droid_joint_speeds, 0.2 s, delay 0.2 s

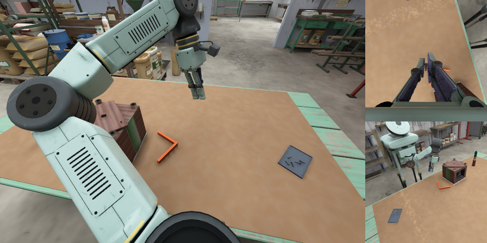R joints -64 114 66 92 46 105 69, 653 26 305, -11 -29 -95, -93 37 -1, 6. Torso joints 582. Base. Head 10 43. Camera 238 14 557, 72 12 -68, 17 -99 0

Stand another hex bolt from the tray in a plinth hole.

[-0.64, -0.24, -0.04, -0.01, -0.12, -0.29, -0.42, 0.96, 0.000, 0.000, 0.000, 0.00, 0.00, 0.00]
